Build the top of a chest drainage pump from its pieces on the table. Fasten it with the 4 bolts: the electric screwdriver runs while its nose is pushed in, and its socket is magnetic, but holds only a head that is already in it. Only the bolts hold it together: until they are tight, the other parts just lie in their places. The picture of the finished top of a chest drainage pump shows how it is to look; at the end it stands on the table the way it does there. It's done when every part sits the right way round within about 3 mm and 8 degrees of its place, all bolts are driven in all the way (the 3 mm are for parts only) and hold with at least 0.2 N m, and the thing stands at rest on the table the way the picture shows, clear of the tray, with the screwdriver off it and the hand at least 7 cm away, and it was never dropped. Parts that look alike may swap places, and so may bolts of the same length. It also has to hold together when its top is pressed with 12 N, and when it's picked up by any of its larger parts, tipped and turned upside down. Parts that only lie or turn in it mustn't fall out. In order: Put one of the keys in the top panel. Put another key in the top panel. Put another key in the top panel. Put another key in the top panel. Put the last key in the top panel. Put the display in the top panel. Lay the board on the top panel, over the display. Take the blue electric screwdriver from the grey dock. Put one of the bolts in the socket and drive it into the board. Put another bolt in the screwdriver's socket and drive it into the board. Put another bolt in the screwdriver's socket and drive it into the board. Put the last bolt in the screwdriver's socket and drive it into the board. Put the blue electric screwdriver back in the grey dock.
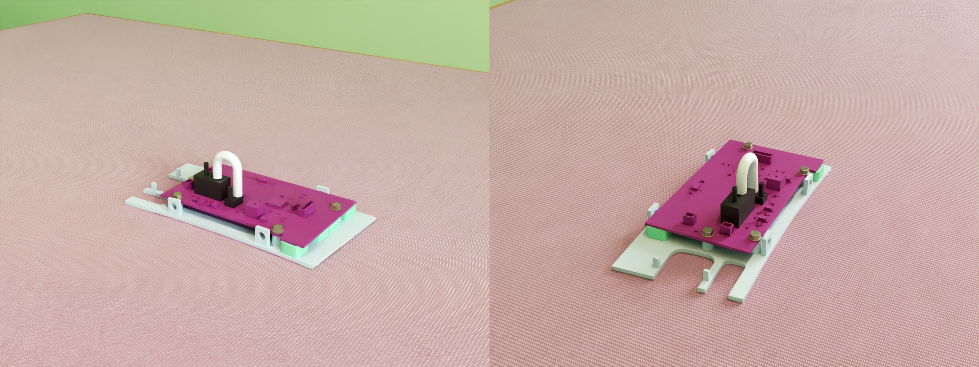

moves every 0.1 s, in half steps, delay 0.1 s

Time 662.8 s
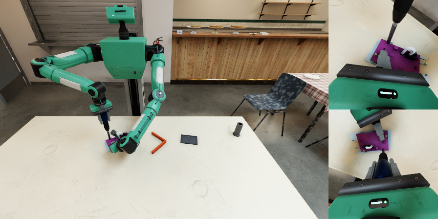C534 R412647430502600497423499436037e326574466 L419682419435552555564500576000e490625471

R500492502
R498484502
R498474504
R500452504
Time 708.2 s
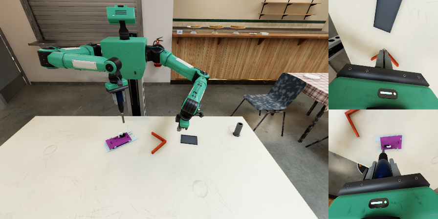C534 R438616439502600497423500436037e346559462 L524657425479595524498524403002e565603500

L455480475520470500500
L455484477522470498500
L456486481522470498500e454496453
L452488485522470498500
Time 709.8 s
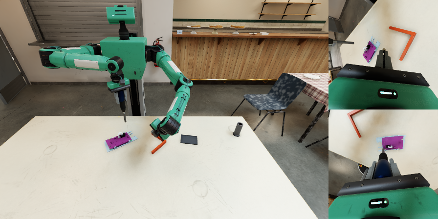C534 R440616440502600497423500436037e348558461 L485652414458570557566567466002e532604473

L451502510527478489500
L449504516529478489500
L450510520529480489500
L450514522529480489500
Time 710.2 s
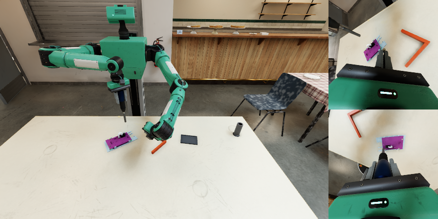C534 R440616440502600497423500436037e348558461 L475652415454562564575566491002e524607470

L450512522529482487500
L454510521529482487500
L454510521529484487500
L456512523531484486500
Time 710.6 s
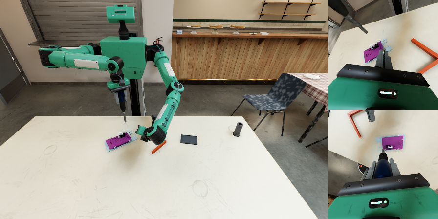C534 R440616440502600497423500436037e348558461 L465655419450552569580557515002e519611470

L455512525530484485500
L457512525530486485500
L454510523530486485500
L455510525527488487500
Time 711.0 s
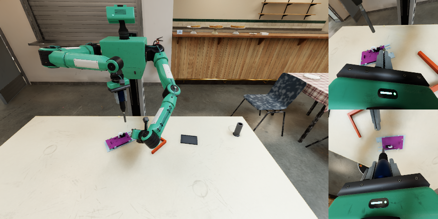C534 R440616440502600497423500436037e348558461 L456658423447542574583543535002e513616470

L457510531523490489500e484516502
L460506537517494490500
L464502542511496493500
L467500544506498497500
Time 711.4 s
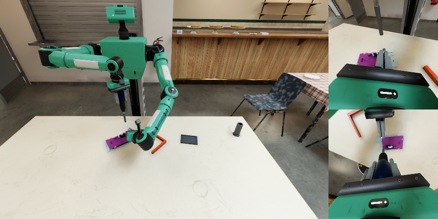C534 R440616440503600497423500436037e348558461 L448661428445534577583530547002e511620471

L471498544
L478498537
L485498528
L492500517
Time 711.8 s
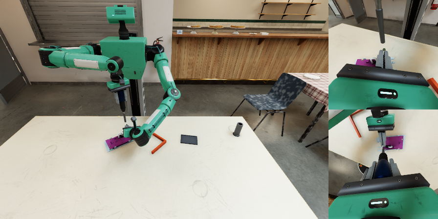C534 R440616440503600497423500436037e348558461 L441661437445532577584526549002e516624475

hold
hold
hold
hold
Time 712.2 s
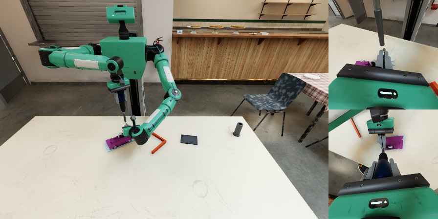C534 R440616440502600497423500436037e348558461 L440661439445532577583526549002e517625476

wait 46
L498494502
L498492502
L498488502
L498486502
L498486500
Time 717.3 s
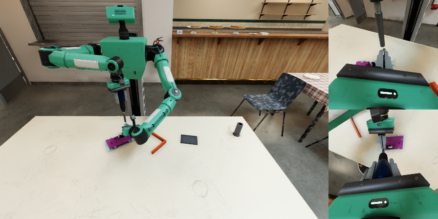C534 R440616440502600497423500436037e348558461 L440660439445532577583526549002e517625476

L498488500
L498490502
L500490504
hold
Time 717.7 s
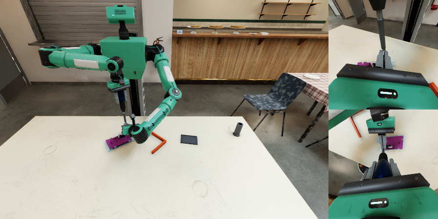C534 R440616440502600497423500436037e348558461 L440658439445532577583526549002e517624476

L498494504
hold
hold
hold
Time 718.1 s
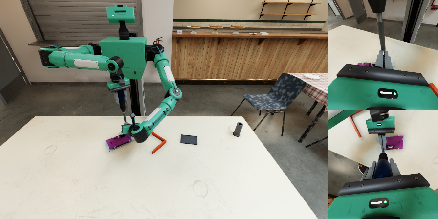C534 R440616440503600498423500436037e348558461 L440657439445532577583526549002e518624476

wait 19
L498496500
hold
L496496500
L496496500502500498500
L498496500503500494500
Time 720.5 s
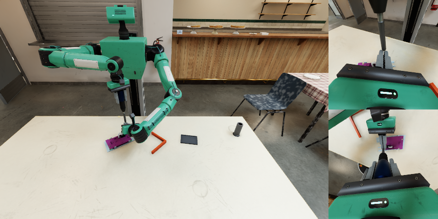C534 R440616440503600497423500436037e348558461 L439657438445532577583526549002e517624475

L500496502507500489500
L502496504512500483500
R498498504500496498500 L503496506514500478500
R498498502500482500500 L502496504513500476500
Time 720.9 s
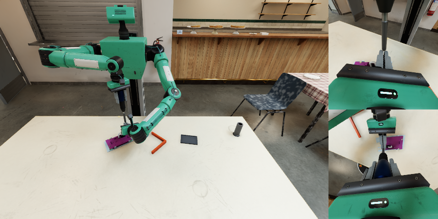C534 R440615440502600497423500436037e348558462 L440657439448533579586514550002e516623474

R498496500500462500500 L502496504512500481500
R498496498502438500500 L502496504509500487500
R498498498502422500500
R498498498500416500500 L500498504502500498500
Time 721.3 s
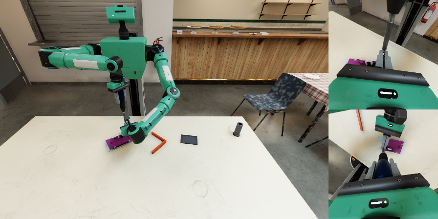C534 R439615439503600499449501414037e347559461 L440657439452533581586501550002e514621473

R498498500498414500500
R498494500498414500500
R498494500500418500500
R498496500500432500500 L498498504
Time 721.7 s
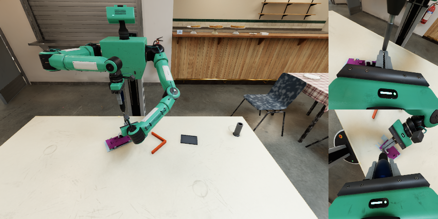C534 R440615439504600501507501400037e347562461 L440657439452533582586500550002e514621473

R498496500498450500500
R498496502498474500500 L498498504
hold
L498498504
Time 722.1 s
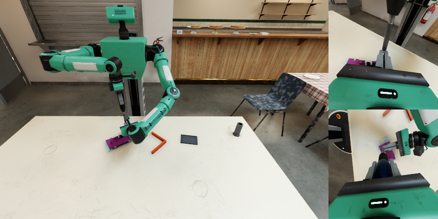C534 R439616439503600502537501407037e347564461 L440657439452533582586500550002e514621473

L498498504
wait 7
L498500504
hold
R498494500 L500500504
hold
hold
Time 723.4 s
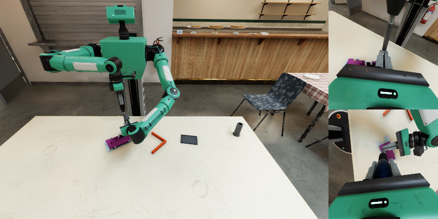C534 R439616439503600502536501407037e347564461 L440657439452533582586500550002e514621473

hold
hold
hold
hold
hold
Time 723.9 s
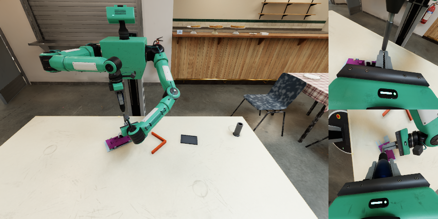C534 R439615438503600502536500407037e347564461 L440658439452533582586500550002e514622473

hold
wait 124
L498498502
hold
L496496500
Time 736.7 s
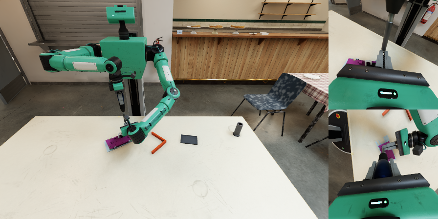C534 R439615438503600501536500407037e347563461 L440657439452533582586500550002e514622473

hold
L498496500
L500496500
hold
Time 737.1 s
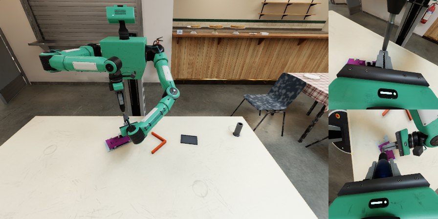C534 R439615438503600501536500407037e347563461 L440657439453533582586500550002e514621473

L500494502
hold
hold
hold
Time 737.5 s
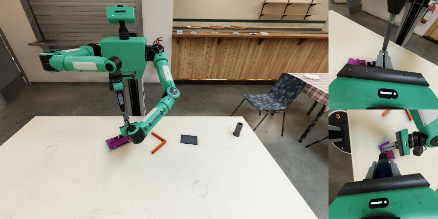C534 R439615438503600501536500407037e347563461 L440657439453533582586500550002e514621473

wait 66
R498500504500508500500
R498500504500522500500
R498500504500542500500
R500498504502558500500e502490502
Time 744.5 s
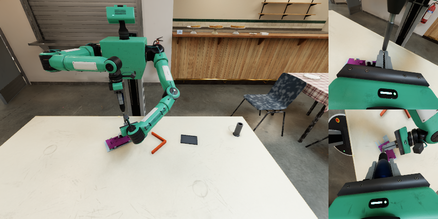C534 R439615438503600501526500404037e347563461 L440657439453533582586500550002e514621473

R500498504500568500500 L498496502e495494494
R500498504500570500500
R500496504498570500500
R501498506500568500500
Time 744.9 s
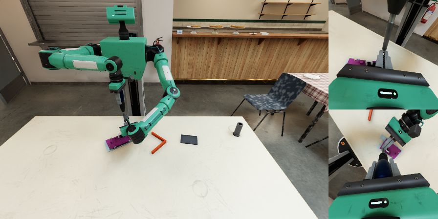C534 R439615439503600500484500401037e347560461 L440657439453533582586500550002e514620472

R500498504500568498500
R498498504500570498500
R498498504498560498500
R498498504498546498500
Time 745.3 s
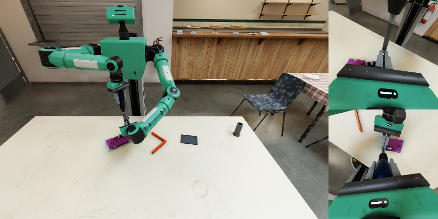C534 R439615439503600498434500425037e348558461 L440657439453533582586500550002e514620472

R500494502500526500500
R500494502500510500500
hold
hold
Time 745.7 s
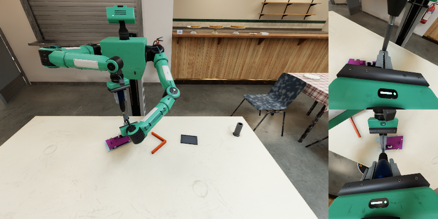C534 R439616439502600497423500436037e348558462 L440657439453533582586500550002e514620472

hold
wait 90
L498496502
L498498504498500500514
L498498504498500500507
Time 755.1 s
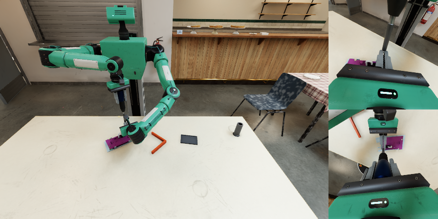C534 R439615439502600497423500436037e348558462 L440657439452533582586500550004e514620472

hold
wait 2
L500496500
L502494498
L505492491
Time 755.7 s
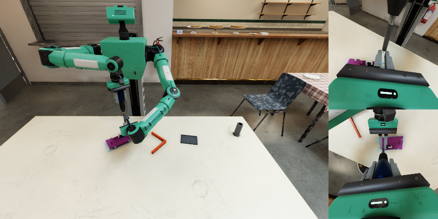C534 R439615439503600497423500436037e348558462 L440657439452533581586500550009e514620472

L508490485
L511492471498496498500
L507502459495494494500
L495520454491486491500
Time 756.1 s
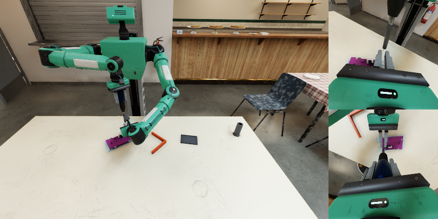C534 R439615439502600497423500436037e348558462 L442656435452534581586500551009e512619471

L479538458489480489497
L466552464485474488500
L455560473485472488494
L452560485485472488500
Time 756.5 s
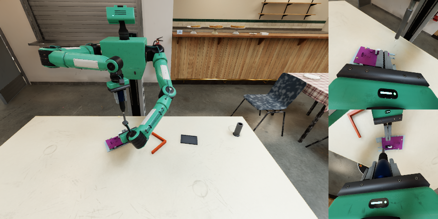C534 R439615439502600497423500436037e348558462 L438663425444543571578499562002e507618469

R498498502 L457558495487474491500e503520512
R498508502 L472550501491480495500
R498520502 L484542504496488496500
R498532504 L492530505
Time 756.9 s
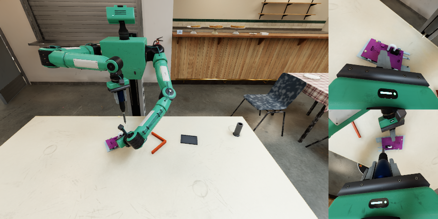C534 R439616439503600497423500436037e348558462 L430675423436552557567500575000e508622471

R501538506 L496522504
R501544506 L500516504
R502546504 L500510504
R502544502 L500504504
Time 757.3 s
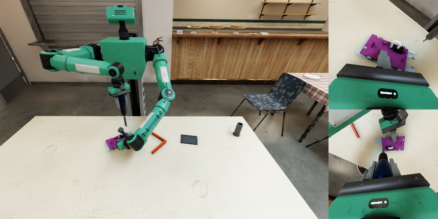C534 R439625440503600497423500436037e348562461 L429681423436553555565499576000e506624472

R502540502
R502534502
R500530502
R498526502
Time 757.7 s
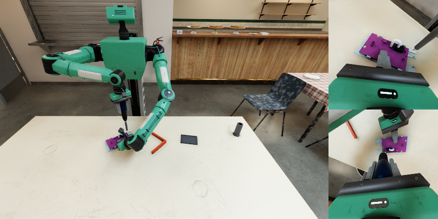C534 R440634439502600497423500436037e349568460 L429682423436553555565500576000e506625473

R498520502
R498512502
R500506502
R500502502
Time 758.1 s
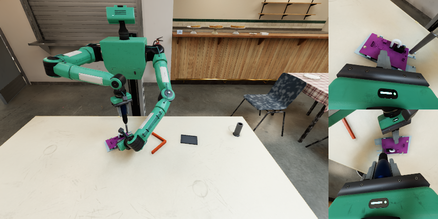C534 R440639439503600497423500436037e349570460 L429682423436553555565500576000e506625473

hold
R498496502
hold
hold
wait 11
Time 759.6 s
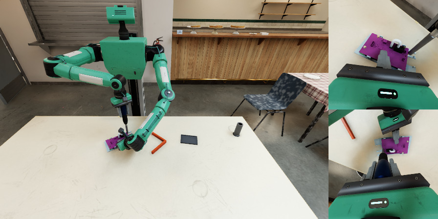C534 R440640439503600497423500436037e349571460 L429682423436553555565500576000e506625473

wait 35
R498498502 L500500504
R498502504 L498504504
R498508502 L498506504
R498512502 L500508504
R498510502
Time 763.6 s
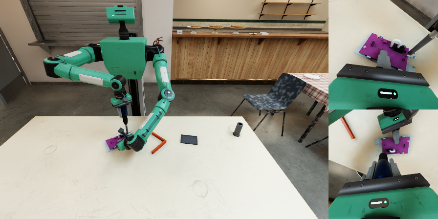C534 R440641439503600497423500436037e349572460 L429682423435553555565500576000e505625473

R498506502
R498502504
R499502506
R499502506
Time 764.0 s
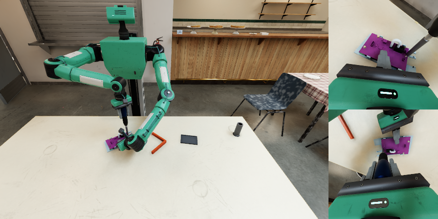C534 R440643440503600497423500436037e349573460 L429682423435552555565500576000e505625473

R501502506
R500498504
hold
R498498502
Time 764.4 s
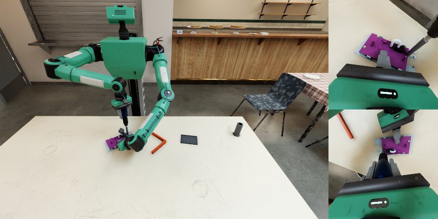C534 R440644440502600497423500436037e349573460 L429682423435552555565500576000e505625473

R500498500
hold
hold
hold
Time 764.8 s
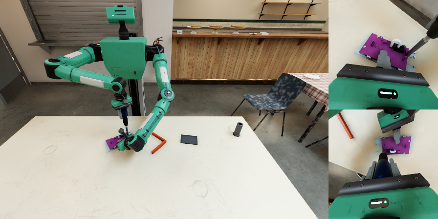C534 R440645440502600497423500436037e349573460 L429682423435552555565500576000e505625473

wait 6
R498498502
R498500502
R498502502
R500502504
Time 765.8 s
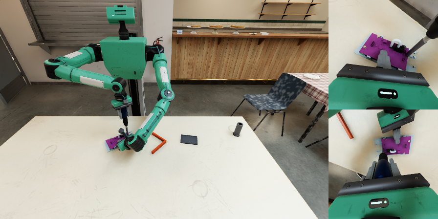C534 R440645440503600497423500436037e349574460 L429682423435552555565500576000e505625473

R498504504
R498506502
R498508502
R498510502
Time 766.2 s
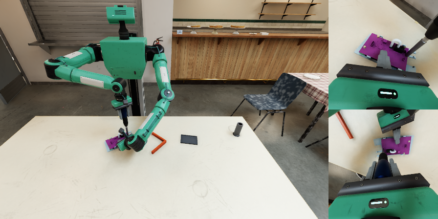C534 R440645440503600496423500436037e349574460 L429682423435552555565500576000e505625473

hold
R498508502
hold
R498508502
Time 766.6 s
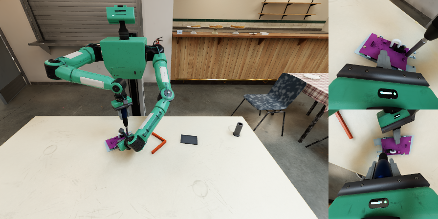C534 R440646440503600496423500436037e349574460 L429682423435552555565500576000e505625473

hold
R500508504
hold
R500508502
